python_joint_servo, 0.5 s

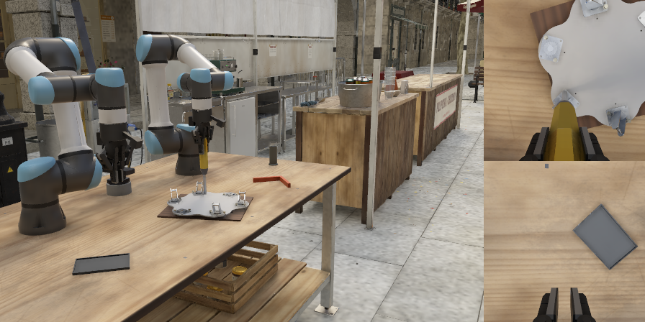R joints -23 -19 122 104 90 -23, 429 -430 232, 0 0 -100, 0 -100 0, 12. L joints 29 -6 117 110 90 33, 363 101 207, 0 1 -100, 7 -100 -1, 29. Camera 1423 -1412 576, -49 84 -23, 86 50 -2
right.servo_j([-0.395, -0.324, 2.136, 1.812, 1.574, -0.393])
right.gripper.move(0.012)
left.servo_j([0.507, -0.110, 2.039, 1.925, 1.579, 0.578])
left.gripper.move(0.029)

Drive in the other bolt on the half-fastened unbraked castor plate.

left.servo_j([0.536, -0.162, 1.966, 1.797, 1.581, 0.606])
left.gripper.move(0.015)
